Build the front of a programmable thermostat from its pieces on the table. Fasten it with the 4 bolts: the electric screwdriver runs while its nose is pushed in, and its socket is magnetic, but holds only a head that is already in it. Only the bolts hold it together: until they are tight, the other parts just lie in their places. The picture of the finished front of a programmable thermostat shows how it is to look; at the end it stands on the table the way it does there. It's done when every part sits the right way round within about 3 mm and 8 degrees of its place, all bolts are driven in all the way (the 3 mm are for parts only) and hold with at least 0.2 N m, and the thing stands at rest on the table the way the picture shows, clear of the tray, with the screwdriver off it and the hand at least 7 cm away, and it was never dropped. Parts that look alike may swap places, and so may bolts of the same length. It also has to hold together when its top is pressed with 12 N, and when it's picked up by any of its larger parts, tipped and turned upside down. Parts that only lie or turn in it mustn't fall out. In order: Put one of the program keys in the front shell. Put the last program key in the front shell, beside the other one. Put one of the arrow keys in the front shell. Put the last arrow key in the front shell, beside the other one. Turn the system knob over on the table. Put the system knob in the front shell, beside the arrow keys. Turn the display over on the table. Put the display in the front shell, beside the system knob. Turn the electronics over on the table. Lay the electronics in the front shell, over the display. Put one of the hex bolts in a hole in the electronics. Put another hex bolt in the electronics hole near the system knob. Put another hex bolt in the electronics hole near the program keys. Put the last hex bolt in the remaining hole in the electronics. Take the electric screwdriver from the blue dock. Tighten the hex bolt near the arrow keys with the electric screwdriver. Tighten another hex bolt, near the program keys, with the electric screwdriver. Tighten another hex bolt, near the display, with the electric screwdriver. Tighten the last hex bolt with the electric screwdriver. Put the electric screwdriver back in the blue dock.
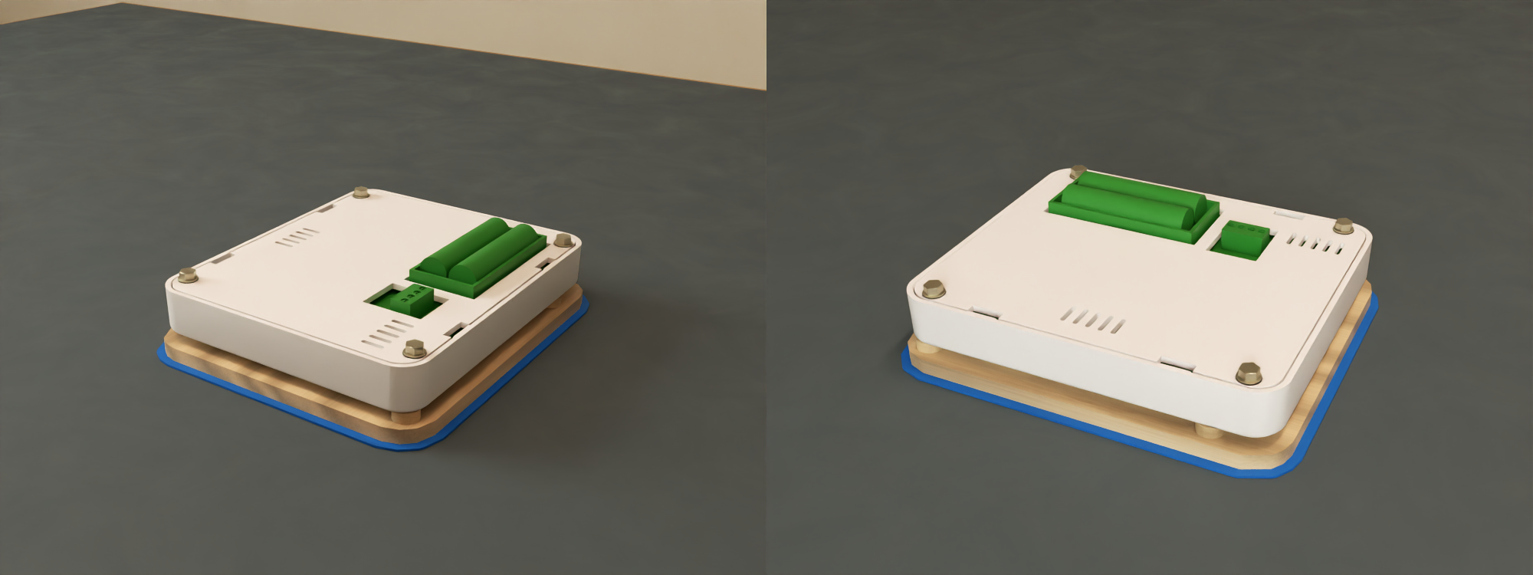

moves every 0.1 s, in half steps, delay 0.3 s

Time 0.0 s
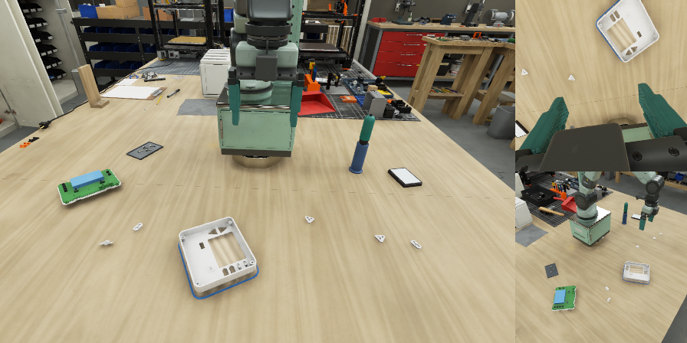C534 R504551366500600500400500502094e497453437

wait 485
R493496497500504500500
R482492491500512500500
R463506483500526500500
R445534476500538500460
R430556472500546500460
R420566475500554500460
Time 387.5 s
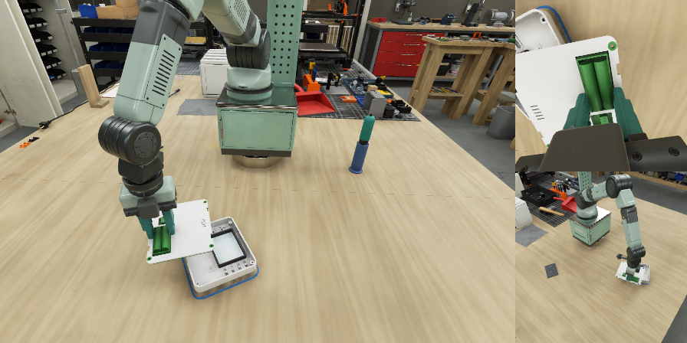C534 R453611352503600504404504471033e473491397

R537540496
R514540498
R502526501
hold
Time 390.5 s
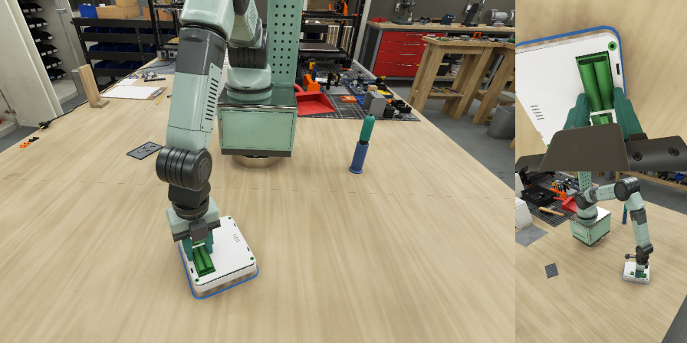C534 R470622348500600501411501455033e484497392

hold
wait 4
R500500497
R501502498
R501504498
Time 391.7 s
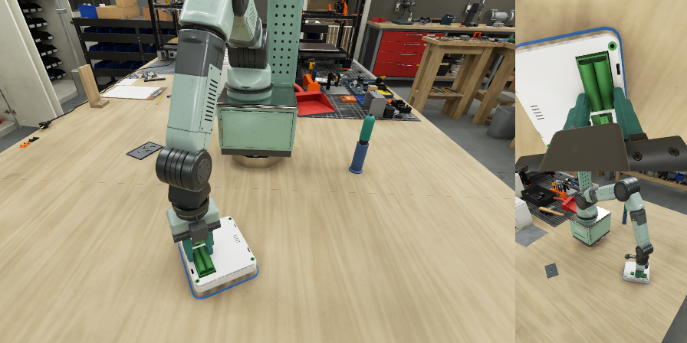C534 R470623348501600501411501455033e484497392

R500502503
R500502500
R498502499
hold
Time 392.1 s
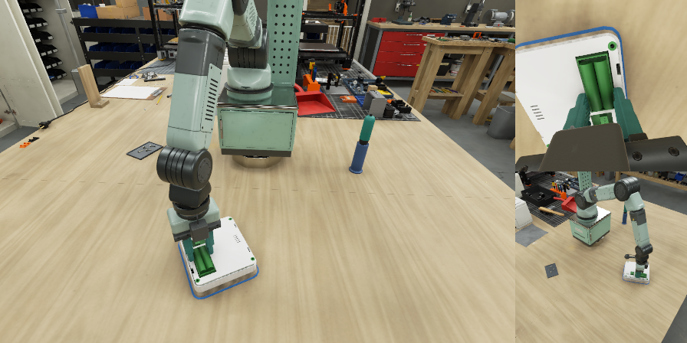C534 R471623348501600500411501455033e483496392

hold
hold
R497502500
R496502502
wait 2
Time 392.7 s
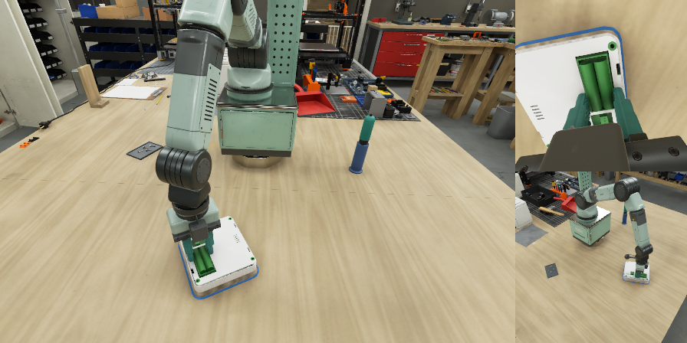C534 R471623348501600500411501455033e483497392

R497500500
R498500499
hold
R501500498
hold
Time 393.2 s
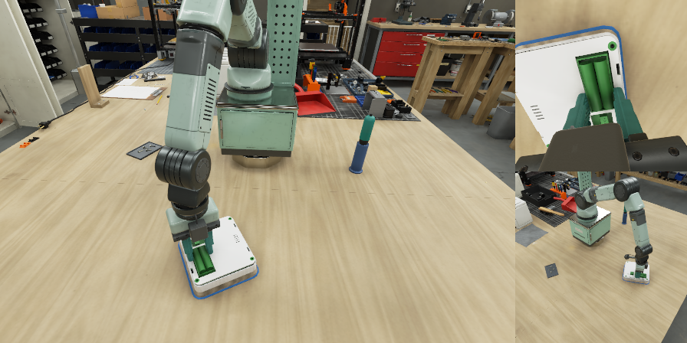C534 R470623348501600501411501455033e483497392

hold
hold
hold
hold
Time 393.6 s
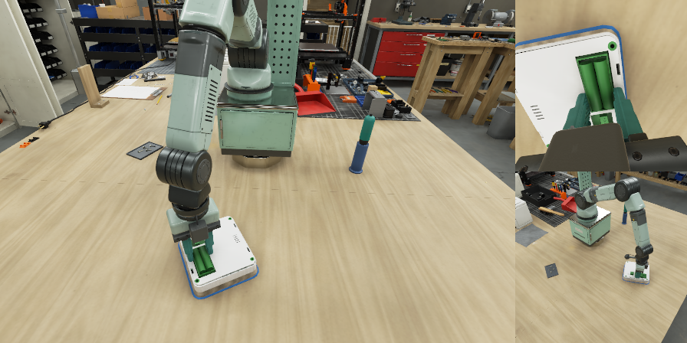C534 R470623348500600501411501455033e484497392

Re468500505
hold
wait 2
R500500500
R502502501
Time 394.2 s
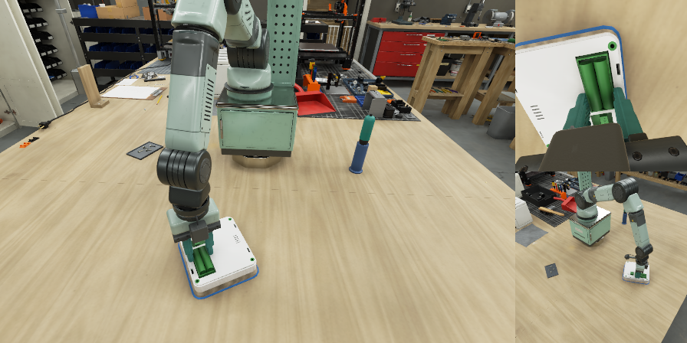C534 R470623348501600501411501455033e480497392

R502502501
R502502501
R503502500
R503502500
R502502501
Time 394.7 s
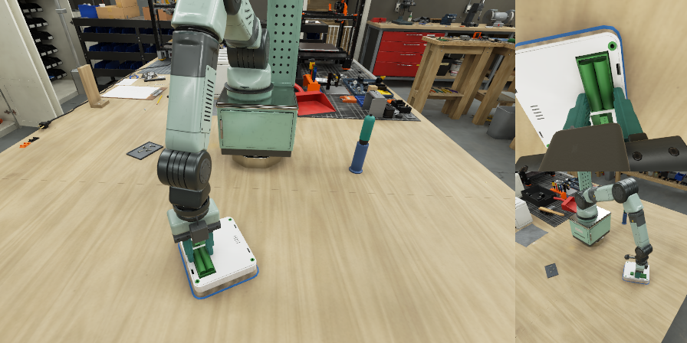C534 R470624348501600500411501455033e480497392

hold
R499502502
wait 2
R498502499
R500502497
hold
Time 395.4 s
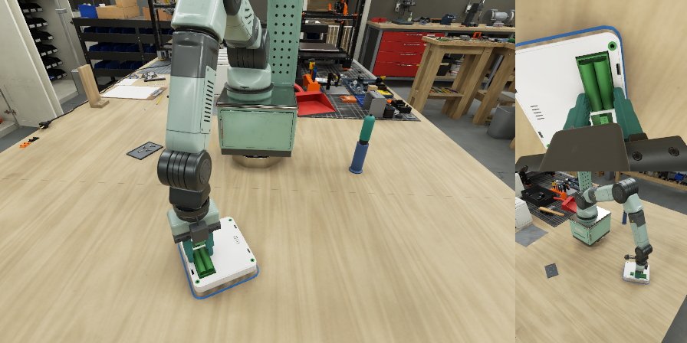C534 R470624348501600500411501455033e480497392

hold
hold
R500500497
R498500499
hold
hold
hold
R500502500
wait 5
Re480504502
hold
hold
hold
R500502500500500500515
R500502500500500500511
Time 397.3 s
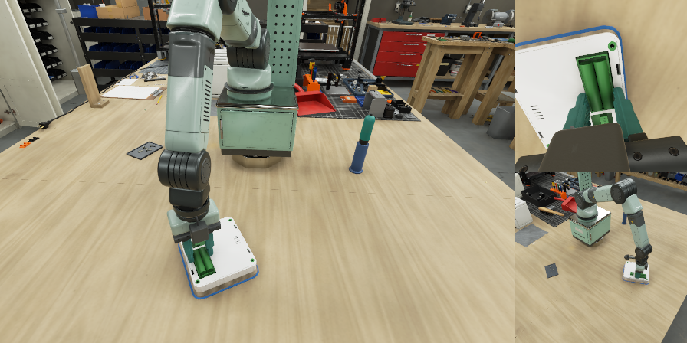C534 R470624348501600500411501455033e477497393

hold
R500500500
hold
hold
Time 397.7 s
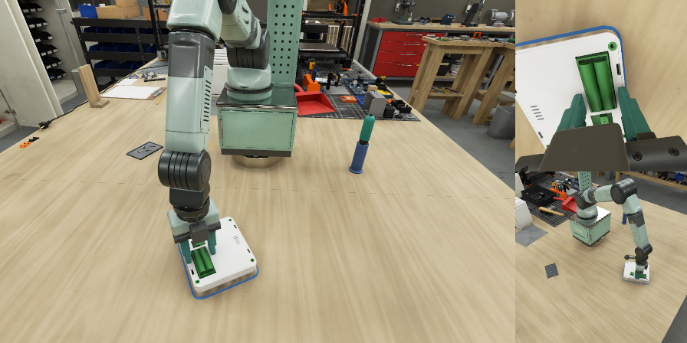C534 R470624348501600500411501455044e477497393

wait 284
R499492502
R499474504
R492464517503504502500
R478466547507508503500
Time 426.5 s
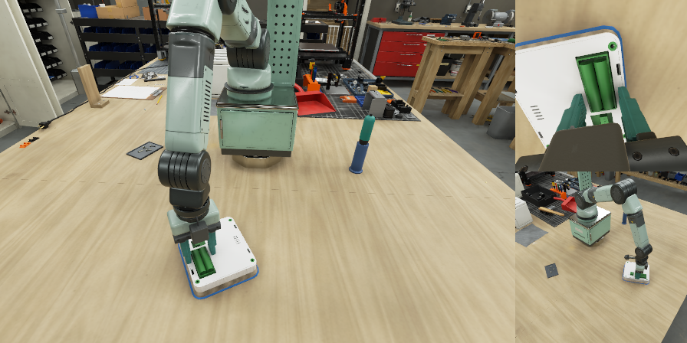C534 R470624348501600500411501455044e477497393

R463478575512512504488
R453488591513514506500
R451494597515516507500
R450496601516516505500
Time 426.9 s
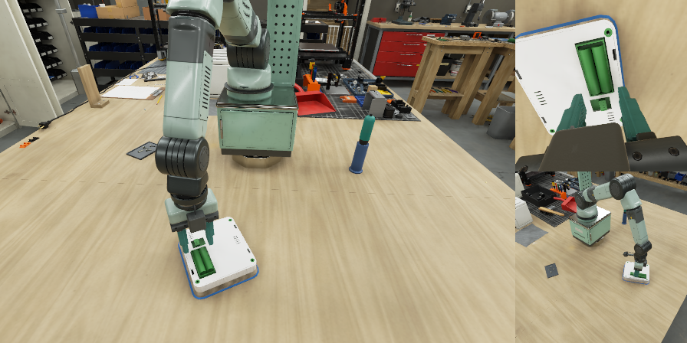C534 R468618353499600503409500458044e478491396

R450498601516516505500
R446500603517516504500
R445500604519518505500
R443498603519518505500
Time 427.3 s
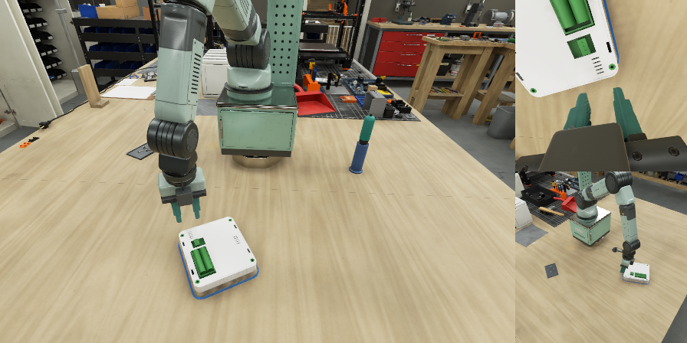C534 R458616373496599513405501468032e475486400

R442498605520518503500
R440500603520520503500
R440500598522522502500
R434500596524522502500
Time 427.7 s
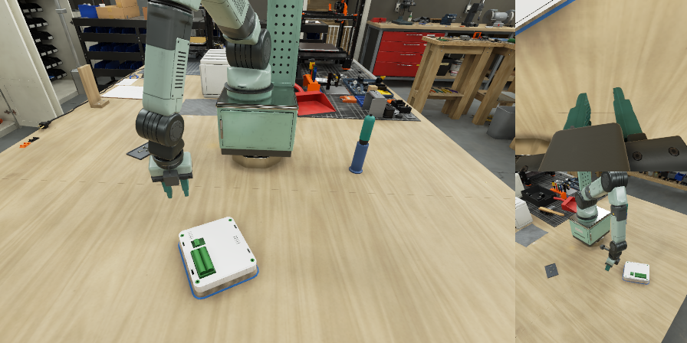C534 R447616395495596526402500480032e470484403

R431500593524524502500
R431498593526524500500
R428496593526524500500
R429496592524524499500
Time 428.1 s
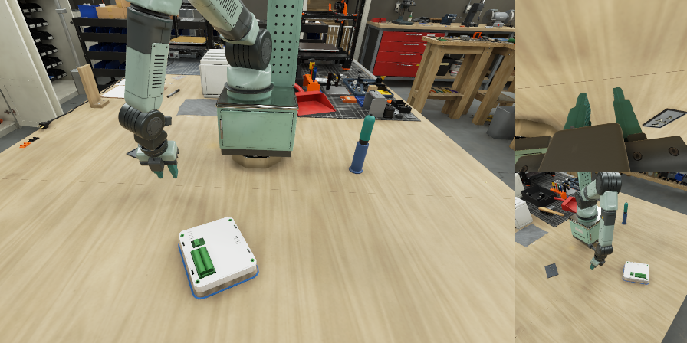C534 R433616416499591541400501496032e461486405

R429498592525524497500
R432498589524522496500
R434498588522520495500
R436496587522520495500
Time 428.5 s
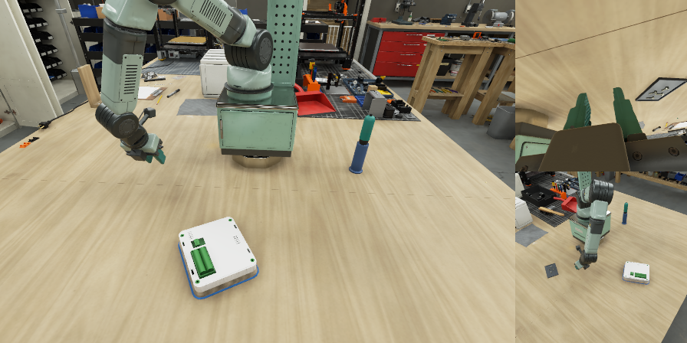C534 R418615436509582556401501514032e448493407

R435498584521522493500
R433500580519520495500
R436508577518518494500
R448526561515514494500
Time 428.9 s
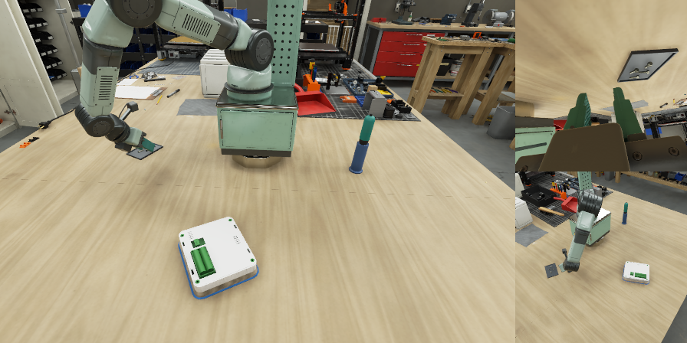C534 R404615455522571567405501530032e434504412

R464540545511512496500
R483544522
R494536508503502500500
R500520500
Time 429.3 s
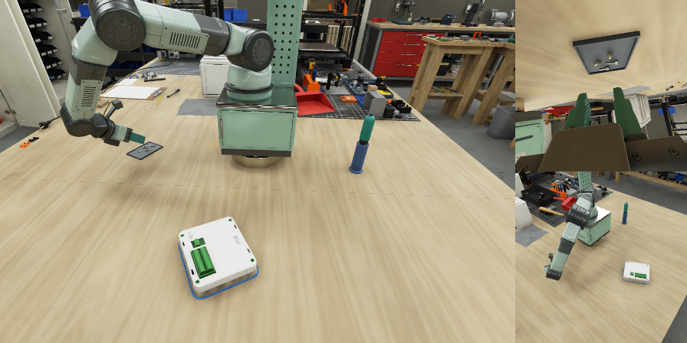C534 R391617470535561571410501543032e421517420

hold
hold
hold
hold
